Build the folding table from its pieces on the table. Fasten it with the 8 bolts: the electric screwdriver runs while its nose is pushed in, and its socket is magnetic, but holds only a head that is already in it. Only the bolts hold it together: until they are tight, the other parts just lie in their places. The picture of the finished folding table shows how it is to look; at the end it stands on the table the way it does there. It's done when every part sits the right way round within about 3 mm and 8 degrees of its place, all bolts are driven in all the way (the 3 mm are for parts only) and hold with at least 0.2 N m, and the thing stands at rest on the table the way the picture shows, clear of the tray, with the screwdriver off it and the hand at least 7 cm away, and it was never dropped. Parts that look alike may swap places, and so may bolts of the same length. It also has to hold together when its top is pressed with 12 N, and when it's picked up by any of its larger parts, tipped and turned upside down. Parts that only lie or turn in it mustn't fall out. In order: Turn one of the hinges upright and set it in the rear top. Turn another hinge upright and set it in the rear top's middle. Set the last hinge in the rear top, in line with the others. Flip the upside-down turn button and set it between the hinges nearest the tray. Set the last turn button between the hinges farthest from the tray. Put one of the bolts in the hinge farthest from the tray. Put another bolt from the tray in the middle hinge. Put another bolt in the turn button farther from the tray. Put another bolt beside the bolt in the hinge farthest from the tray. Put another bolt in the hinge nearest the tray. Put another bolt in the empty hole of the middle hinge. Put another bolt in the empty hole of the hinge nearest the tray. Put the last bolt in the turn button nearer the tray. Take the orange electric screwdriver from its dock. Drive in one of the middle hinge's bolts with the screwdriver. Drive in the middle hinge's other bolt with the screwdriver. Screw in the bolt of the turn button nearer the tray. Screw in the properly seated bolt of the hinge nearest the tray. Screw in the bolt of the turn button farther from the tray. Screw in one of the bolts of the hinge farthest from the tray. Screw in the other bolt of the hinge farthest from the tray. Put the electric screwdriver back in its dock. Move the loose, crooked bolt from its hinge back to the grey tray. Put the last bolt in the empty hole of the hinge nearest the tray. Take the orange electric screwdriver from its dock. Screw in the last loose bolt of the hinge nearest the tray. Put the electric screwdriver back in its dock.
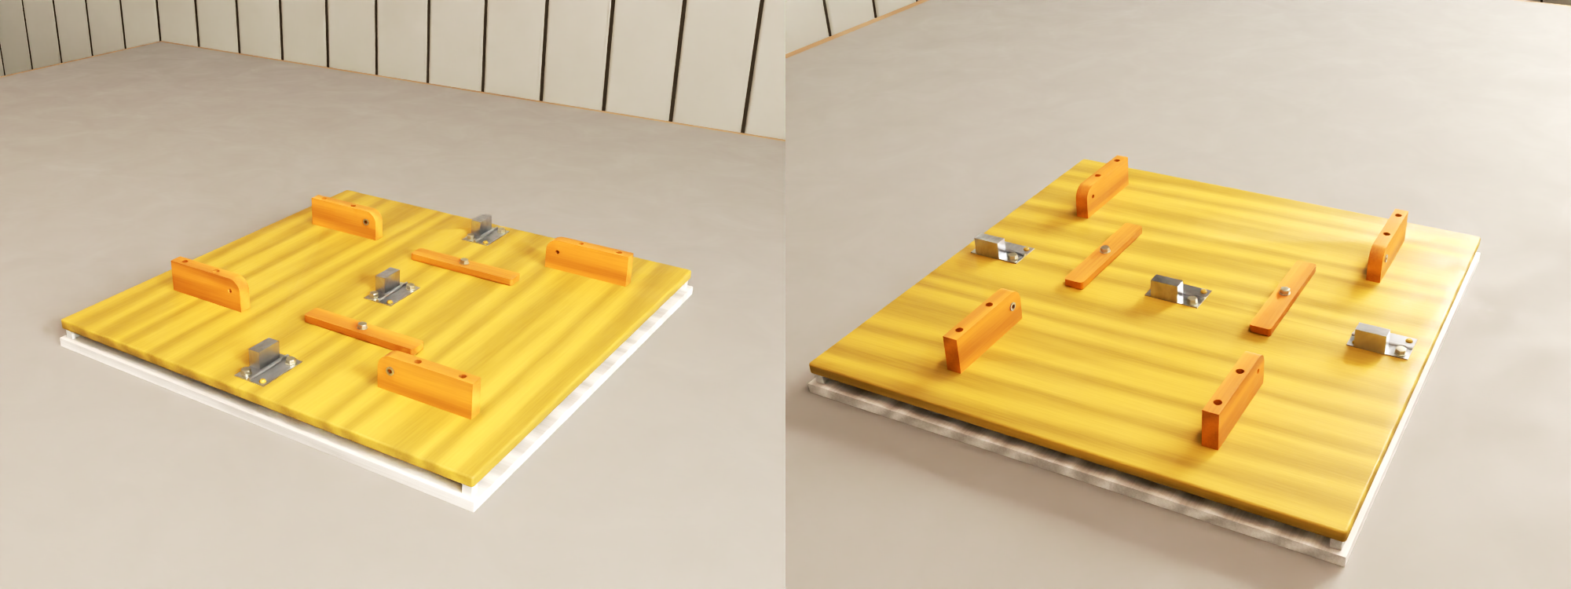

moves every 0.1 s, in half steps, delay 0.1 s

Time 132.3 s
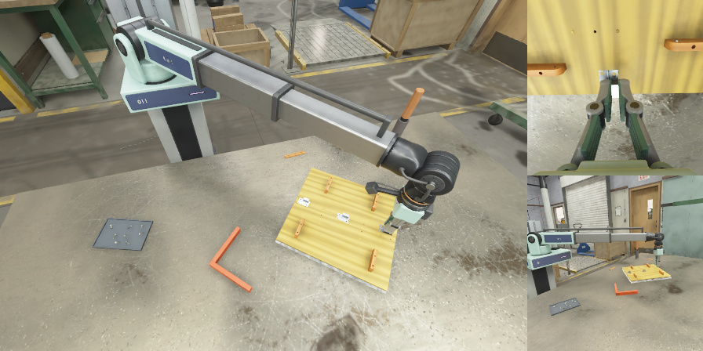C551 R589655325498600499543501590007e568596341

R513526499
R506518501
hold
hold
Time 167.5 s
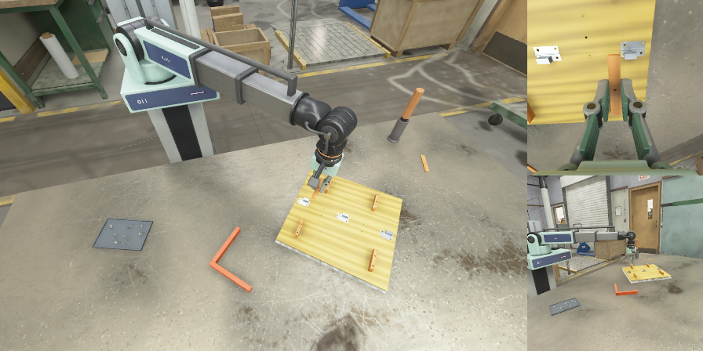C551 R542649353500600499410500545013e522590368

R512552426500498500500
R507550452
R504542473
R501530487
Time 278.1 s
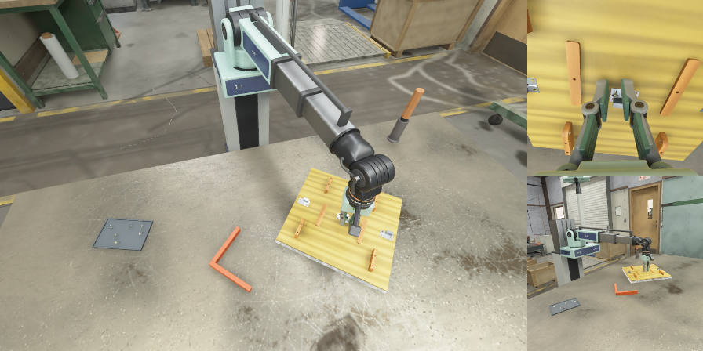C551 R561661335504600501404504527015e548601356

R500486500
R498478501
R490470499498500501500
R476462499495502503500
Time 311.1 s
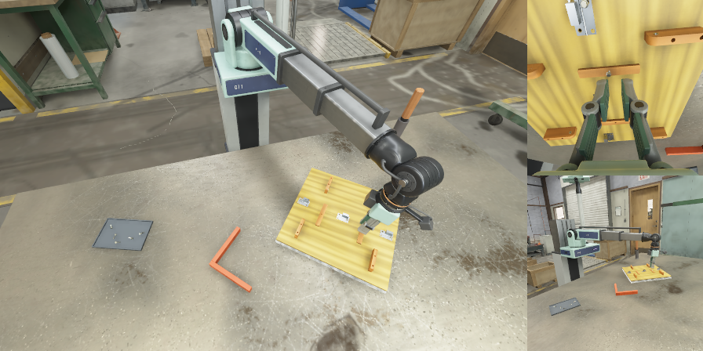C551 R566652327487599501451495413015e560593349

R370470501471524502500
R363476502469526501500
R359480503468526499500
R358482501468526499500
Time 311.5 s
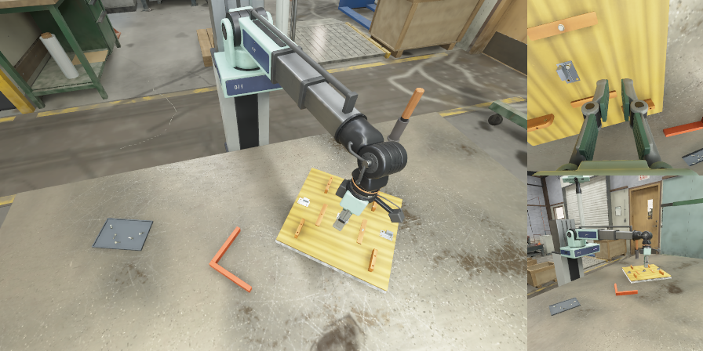C551 R545648327486598487440482422015e541590359

R356484502468526499500
R356486502467526497500
R357488504467526497500
R357488504466526496500
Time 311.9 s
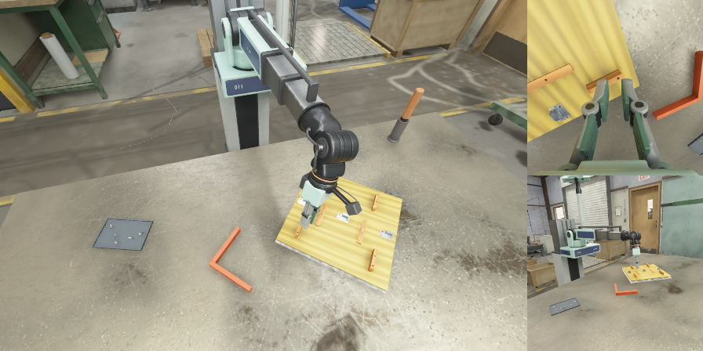C551 R522645328485595472429470436015e522589368

R358490506468526495500
R358494506467524493500
R358496506467524493500
R357498504466524491500
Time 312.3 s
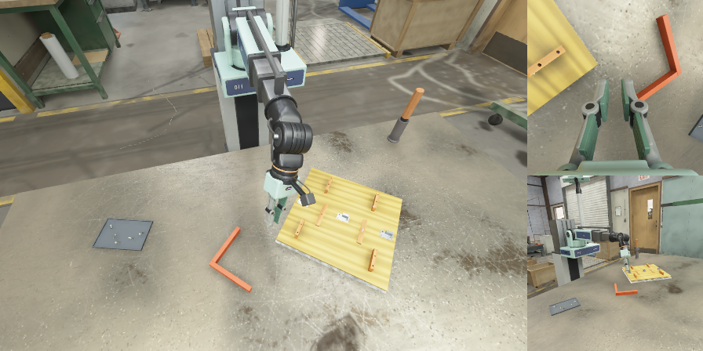C551 R499644328483589458420463452015e503591377

R357500504467524490500
R358502506467522490500
R358504506466522488500
R358504506466522488500
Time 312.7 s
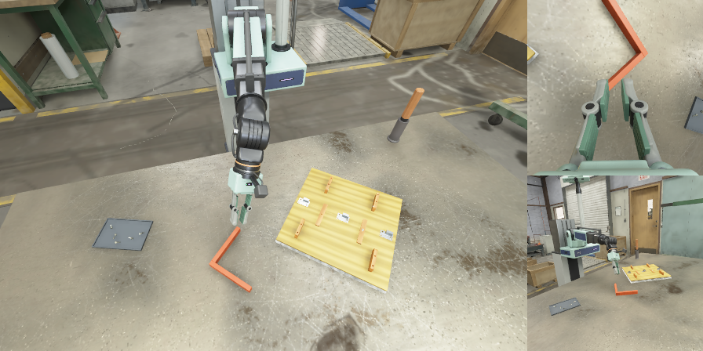C551 R476644328482581445413460470015e484595386

R357504504465520487500
R357508504467520486500
R357508504467520486500
R358510506467518486500
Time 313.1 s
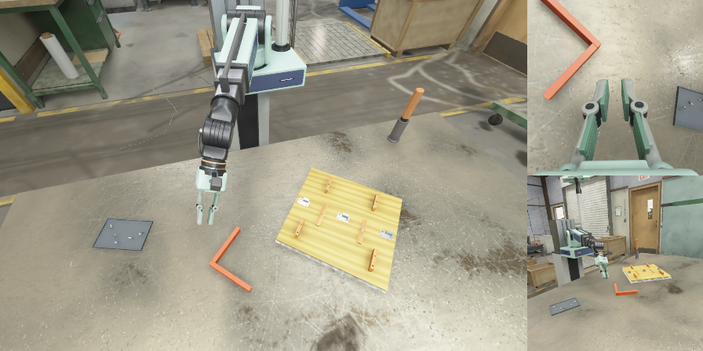C551 R453645329481571433408464487015e466601392

R358512506466518484500
R357514507468518483500
R356518505466516481500
R356520505466516481500
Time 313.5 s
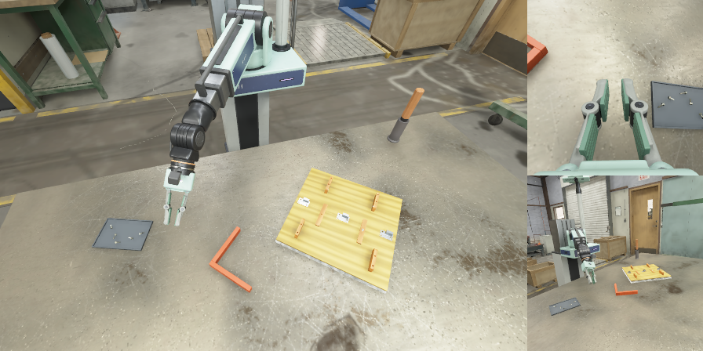C551 R431648329481560422404472502015e448608397

R356522505466516481500
R358524506466514481500
R363528505469514482500
R369534504469512482500
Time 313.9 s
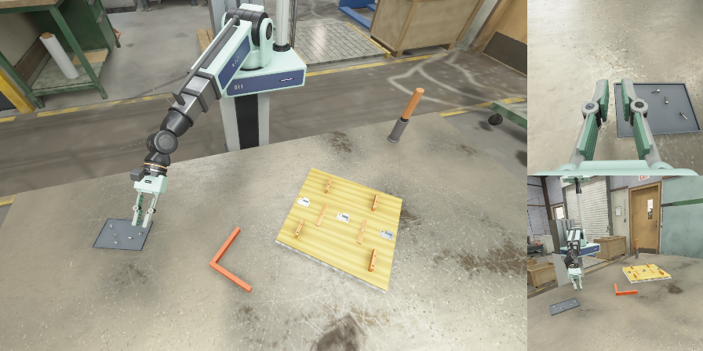C551 R409651329481547414402485513015e429617400

R386538504473510484500
R407542503478508488500
R437540502485504491500
R462538501
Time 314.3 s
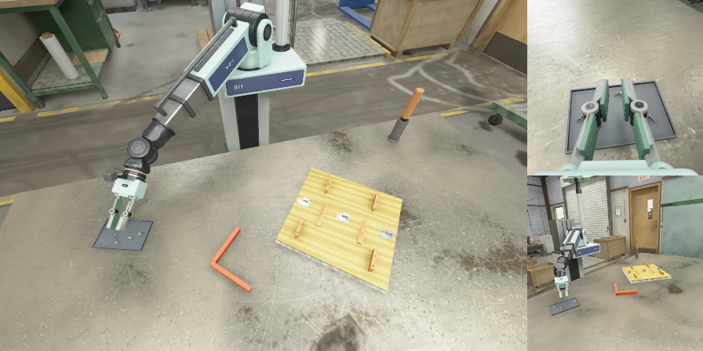C551 R391657330480536409402495519015e415628402

R483530499
R493522500499502498500
hold
hold
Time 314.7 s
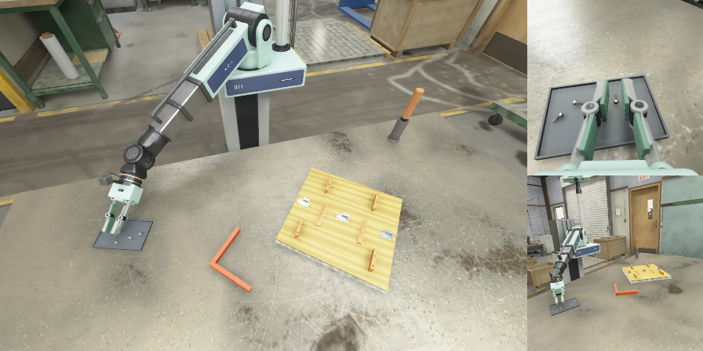C551 R387662330481533408402498520015e413632402

hold
hold
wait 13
R500502500498500501496
R501506502498504501500
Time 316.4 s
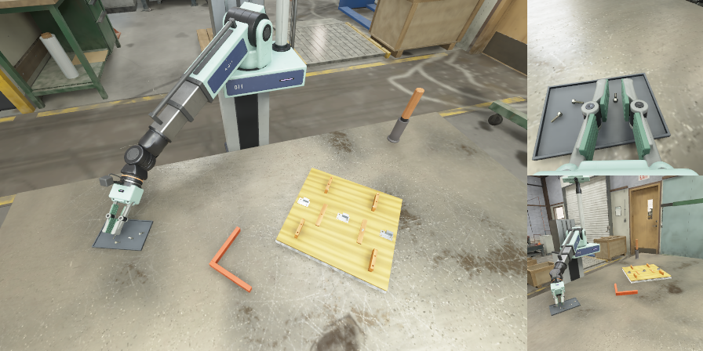C551 R387662330480534408402498520015e413632402

R503512501498506501500
R503514501
R502514499
R500510500
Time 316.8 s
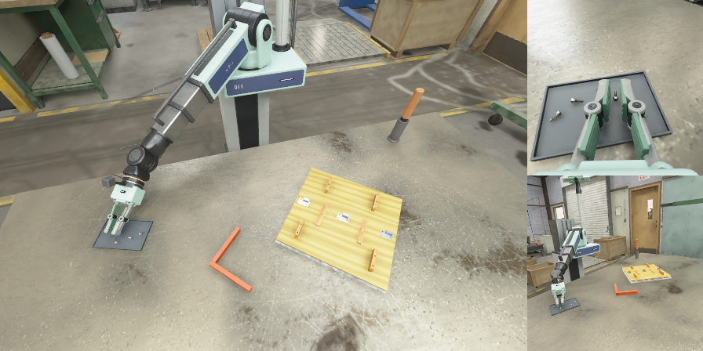C551 R388664330478533408403498523011e415634401

R500508500
R500506500
hold
R500504500
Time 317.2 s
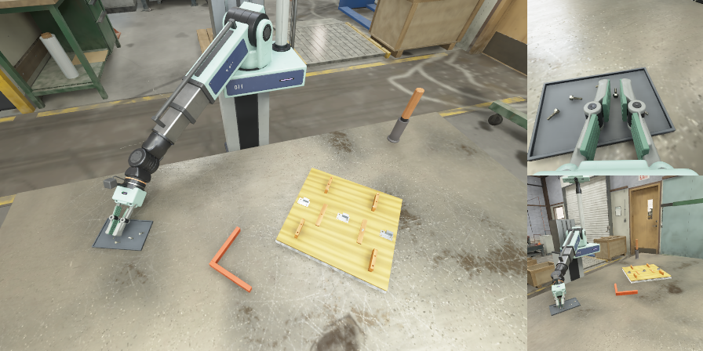C551 R388665330478532408403498523011e415635401

hold
hold
R500502500
hold
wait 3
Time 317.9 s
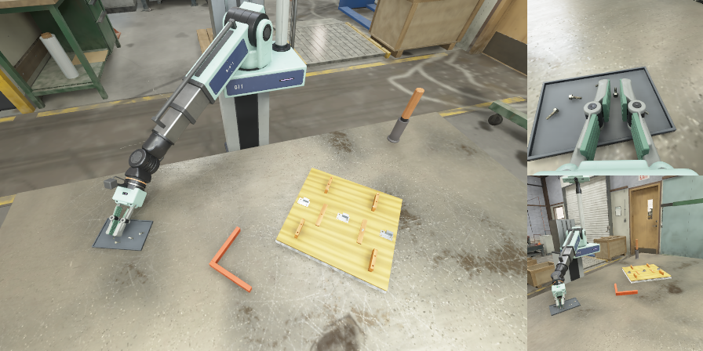C551 R388665330478532408403498523011e415635401

hold
hold
R500502500500500500494
R500502500500500500494
R500502500502500499494
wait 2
R500502500500500500500
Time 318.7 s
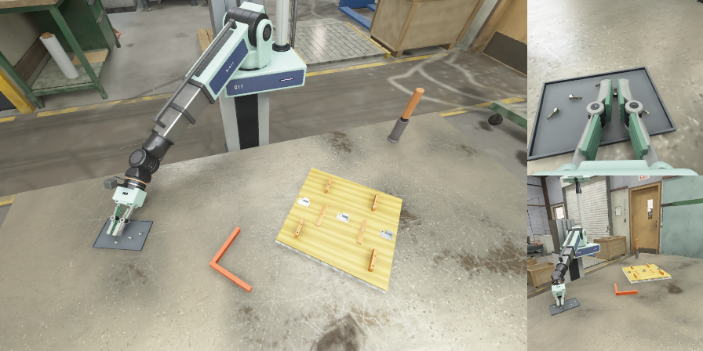C551 R388665330478533408403498523006e415635401

hold
hold
hold
hold
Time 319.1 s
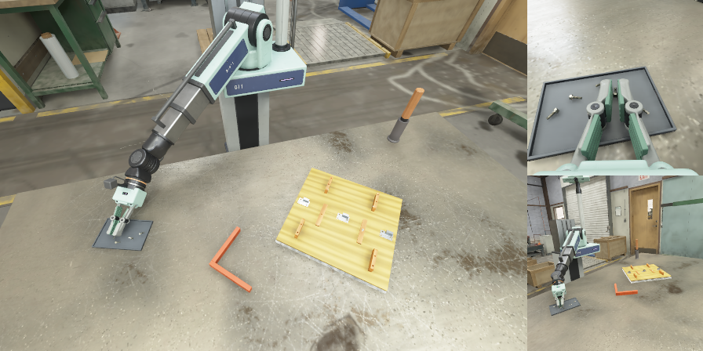C551 R388665330478532408403498523006e415635401

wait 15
R500500500
R500498500
R500492500
R500484500
R504476500502498503500
R514468500505496508500
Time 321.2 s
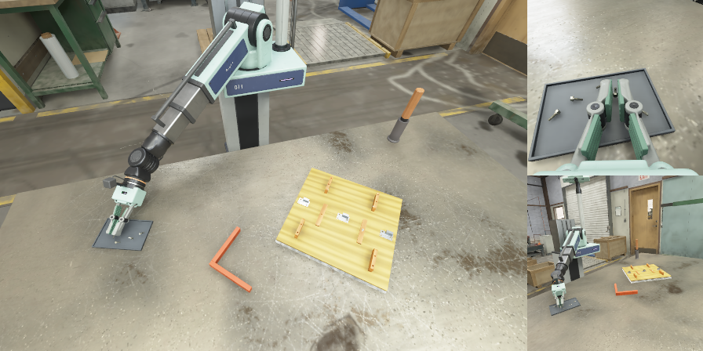C551 R388663330478533408403498523006e415634401

R533462500511492517500
R557458499517488530500
R580456498525482543500
R600460497531474556500
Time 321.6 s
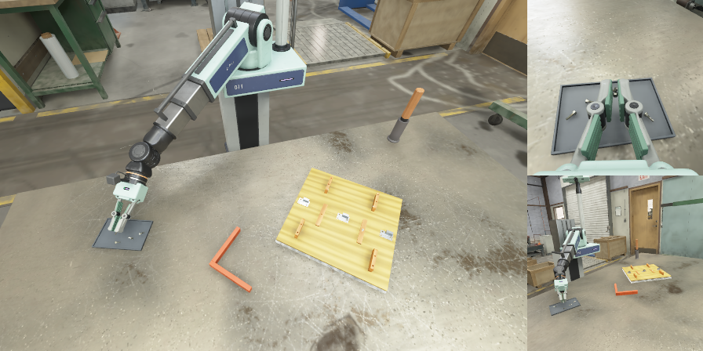C551 R395657330478537410403483516006e421626401

R615464497536468563500
R620470499537464564500
R623474499539462565500
R623478499539458565500
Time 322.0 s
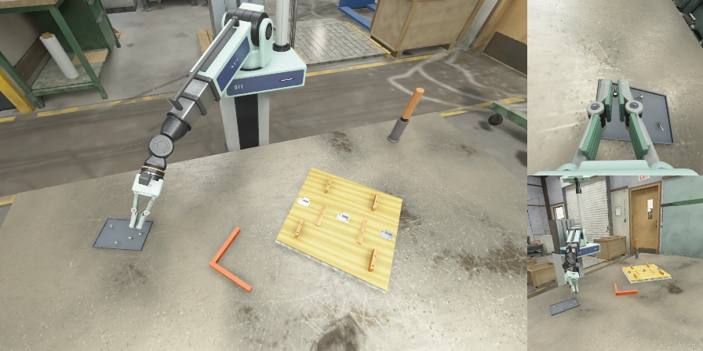C551 R414652329480548415414449492006e437616400

R625480498539456565500
R622480497538454563500
R625482498537452562500
R625484498536450560500
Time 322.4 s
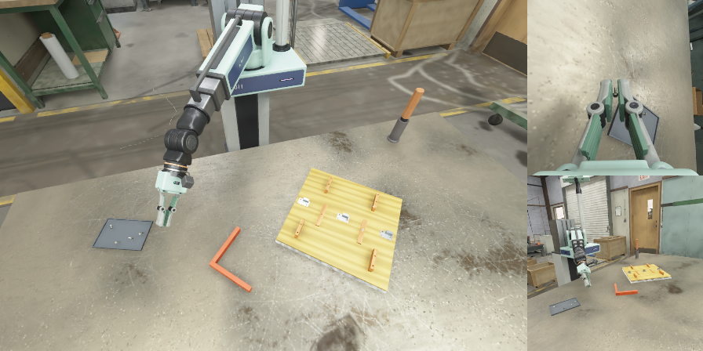C551 R434649329481559422442429460006e453609398

R626486500537448557500
R626486500537446557500
R626486500537446554500
R626488500536444553500
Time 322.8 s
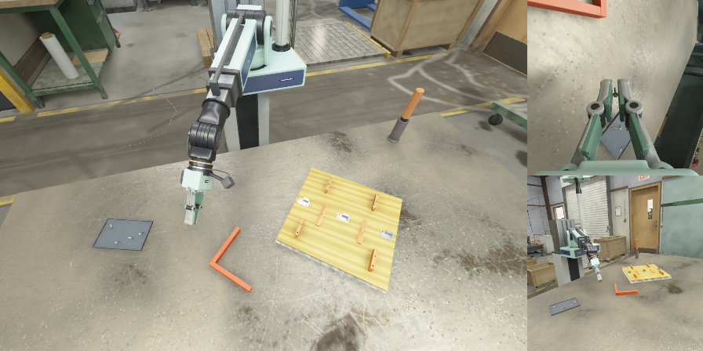C551 R454647329482569429482427434006e469602395

R625490498537442550500
R625492498536438548500
R625492498535436547500
R626494500534436545500
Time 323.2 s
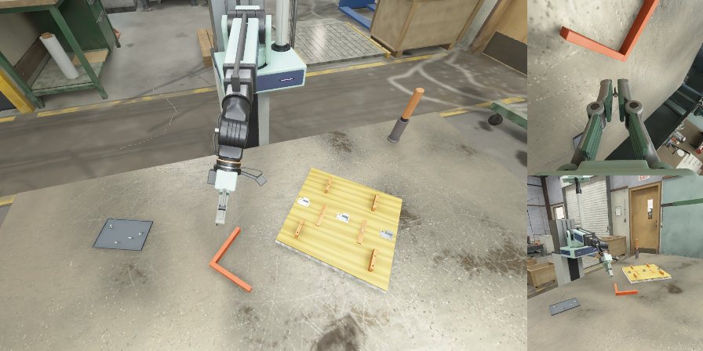C551 R474645329483577439525443422006e484597390

R626494500534434542500
R626494500533432540500
R626496500534430538500
R627498497533430536500
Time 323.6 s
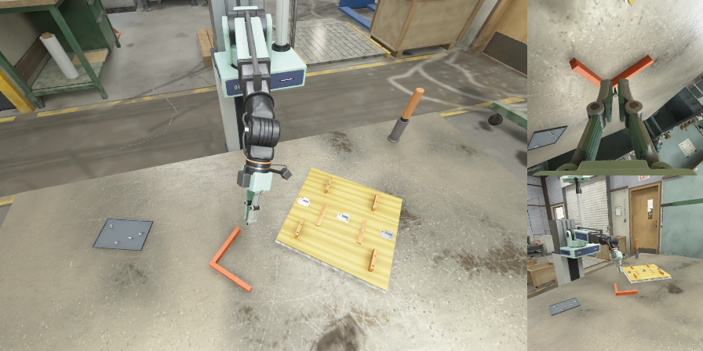C551 R494644329485584448564468430006e500593384

R627502497532428534500
R627504497531428533500
R626504500531426530500
R626504500530426528500
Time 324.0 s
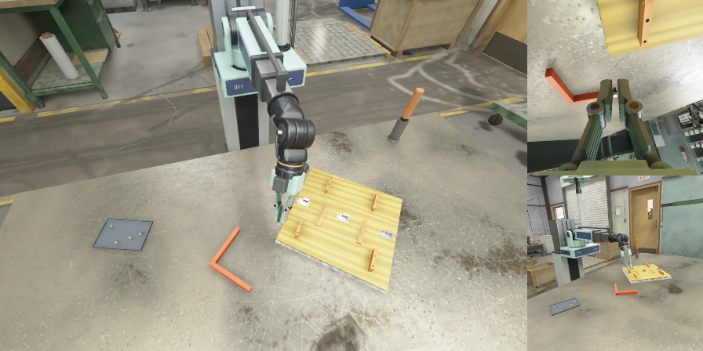C551 R514644328488590458590493458006e516591378

R625504498531424525500
R625506498530422524500
R625508498529422522500
R626512500529420519500
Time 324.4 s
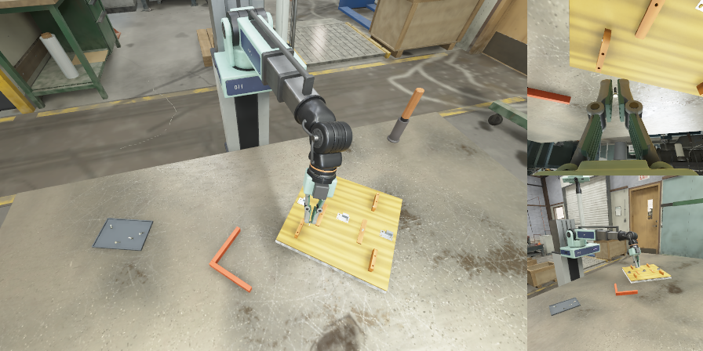C551 R535645328490595469599510499006e532589371

R628512499528420518500
R628512499529420515500
R628514499526420512500
R628516499525418510500
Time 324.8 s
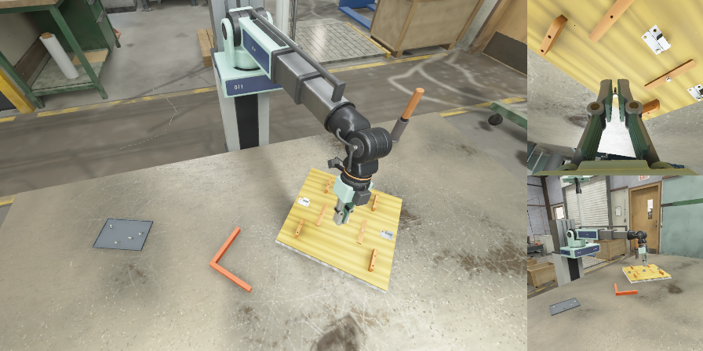C551 R556647328492598480588516544006e549589363

R626522500524420508500
R623526499523422506500
R610532501521430503500
R590536499517440501500
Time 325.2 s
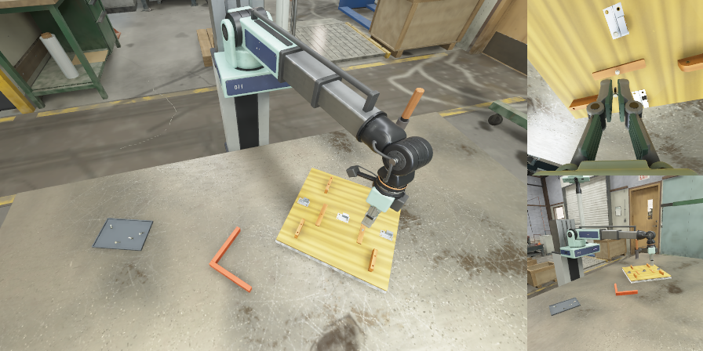C551 R576651327494599491561511579006e565592356

R565536501513456499500
R540534500508472497500
R522528500
R510522501
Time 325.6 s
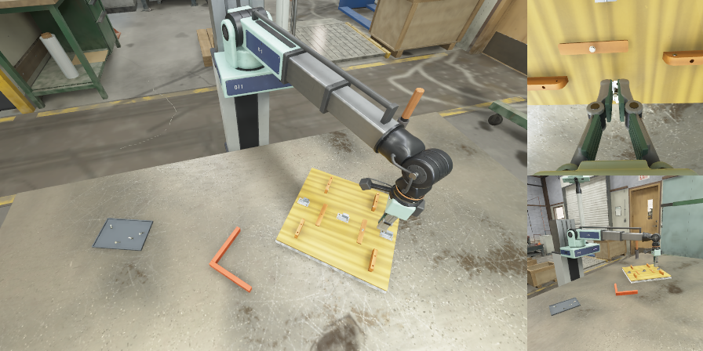C551 R585656328496600496544506590006e572597352

R503514501
hold
hold
hold
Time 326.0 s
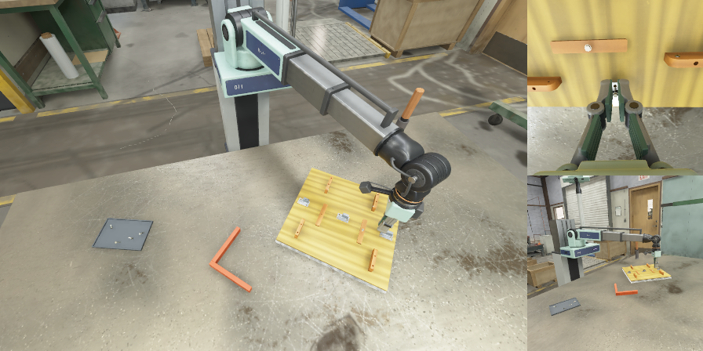C551 R585658328497600496544505590006e572598352

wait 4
R500500500501500502500
hold
hold
R499502498502500499500
R499504498
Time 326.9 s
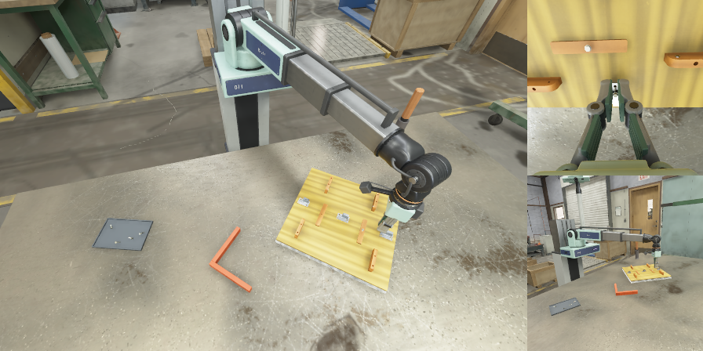C551 R585658328496600496544505590006e573598352

R499506498
hold
R500504500
R500504500
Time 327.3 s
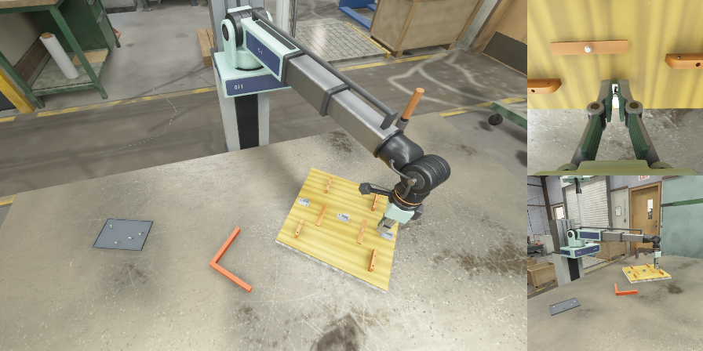C551 R585659328497600497544504590006e572599352

R500506500
R500506500
R500506500
R500506500
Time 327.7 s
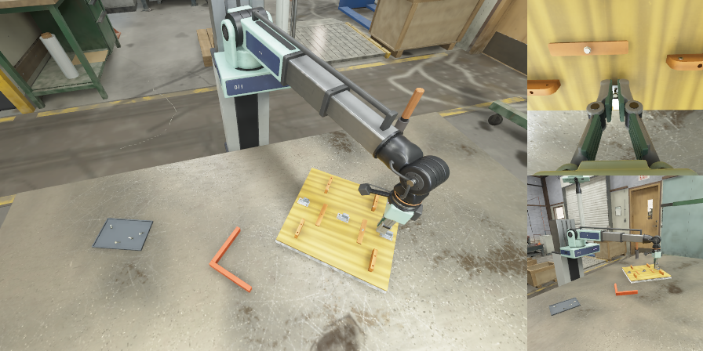C551 R585660328497600497544504590006e572600352

hold
R500504500
hold
hold
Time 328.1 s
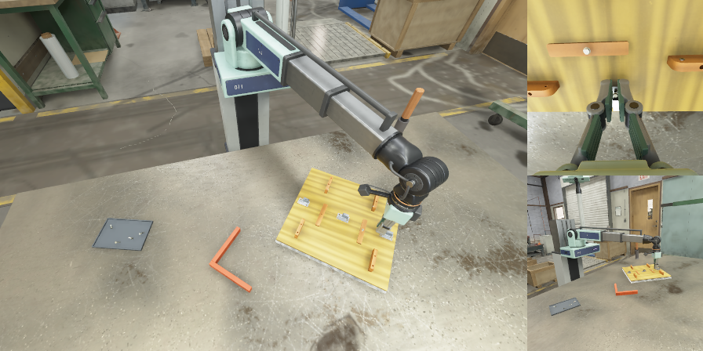C551 R585661328497600497544504590006e572600352

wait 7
R500502500498500501500
R501504502497500502500
R501506502
R501506502
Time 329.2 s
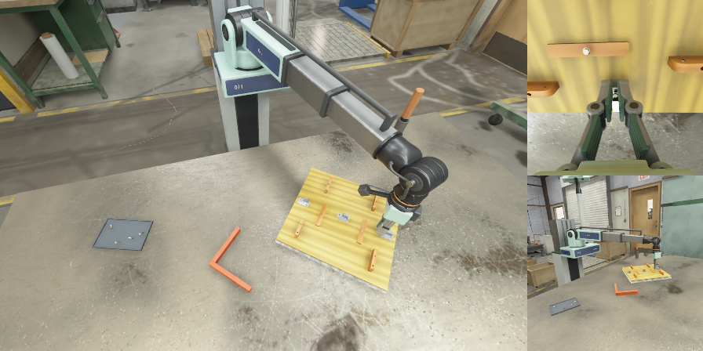C551 R585661328496600496543506590006e573601352

hold
R501504502
hold
R500504500
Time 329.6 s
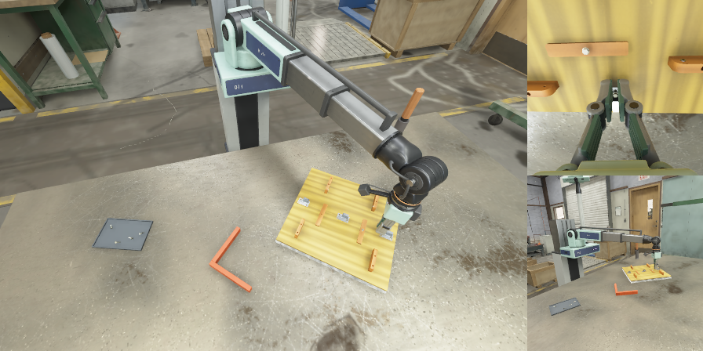C551 R585661328496600495544506590006e573601353

hold
R501504497
hold
R500504500
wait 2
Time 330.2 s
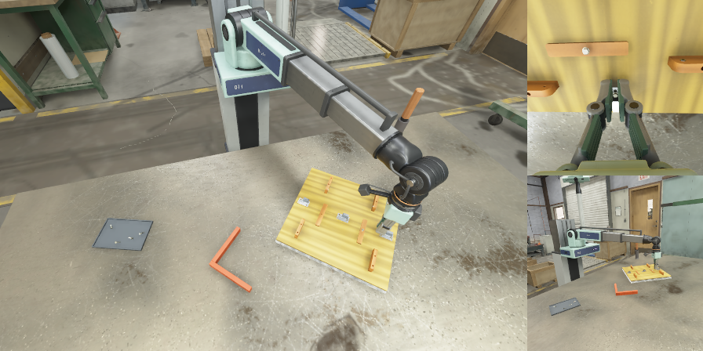C551 R585661328496600495543506590006e573601352

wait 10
R500502500
R498500501
hold
hold
hold
R500500500501500502509
hold
hold
R500500500500500500500
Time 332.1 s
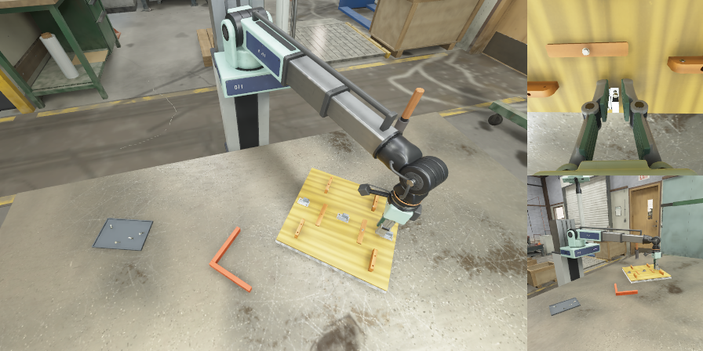C551 R585661328495600495543506590016e573601352

hold
hold
hold
hold
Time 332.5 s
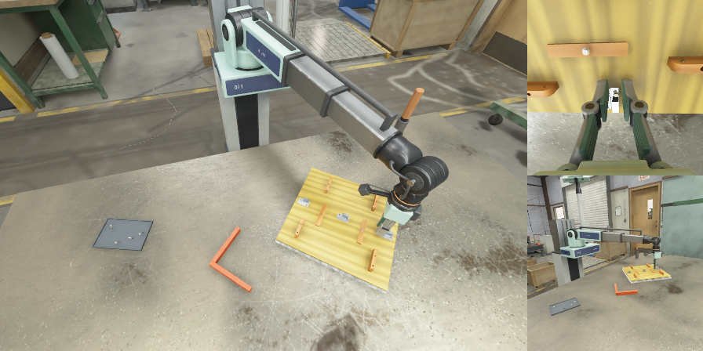C551 R585661328496600495543506590015e573601352

hold
hold
hold
hold
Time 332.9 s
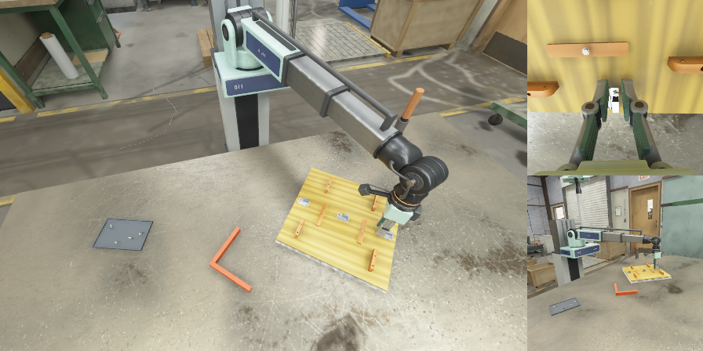C551 R585661328496600495543506590015e573601352

hold
hold
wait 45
R500498500
R500492500
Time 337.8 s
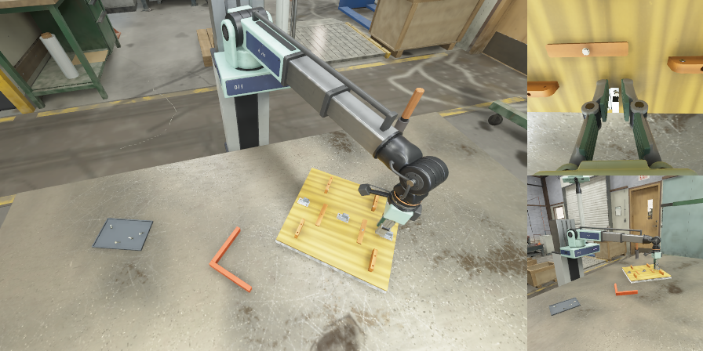C551 R585661328496600495543506590015e573601352

R500486500
R500476500
R500464500
R500454500
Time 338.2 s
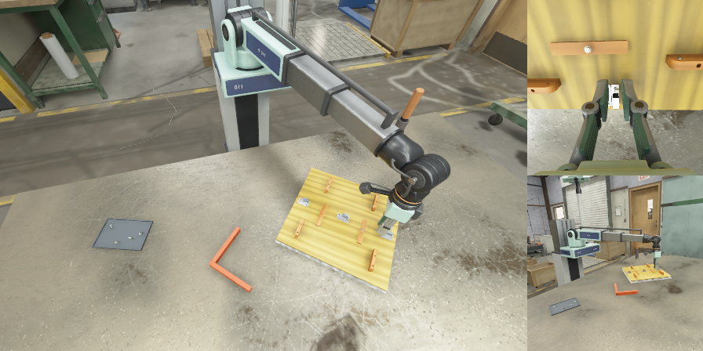C551 R585658328496600495543506590015e573598352

R500446500
R500444500
R500450500
R500460500
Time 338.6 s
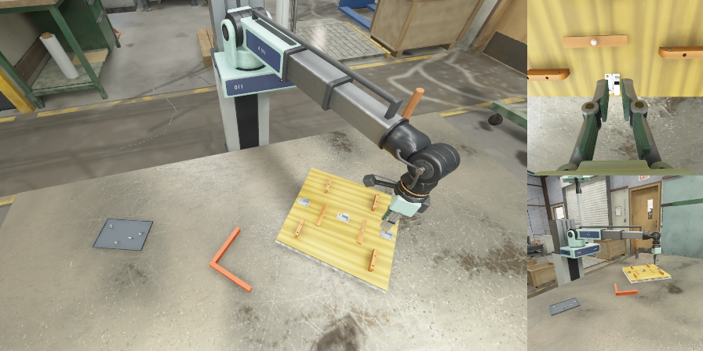C551 R585649328496600495543506590015e573590353

R500476500
hold
hold
hold
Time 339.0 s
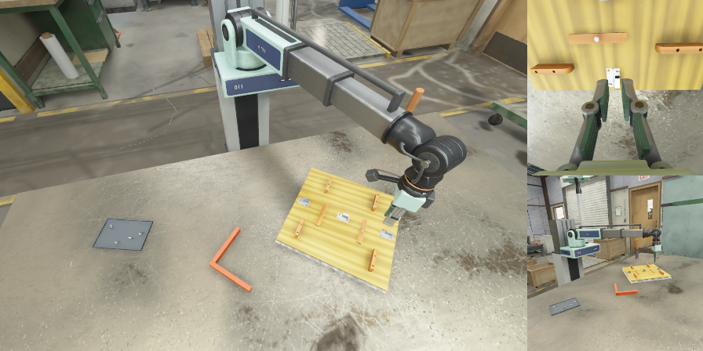C551 R585646328496600495543506590015e573588353

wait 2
B500499500
B500494500
B500486500
R499500498 B500477500
B500469500
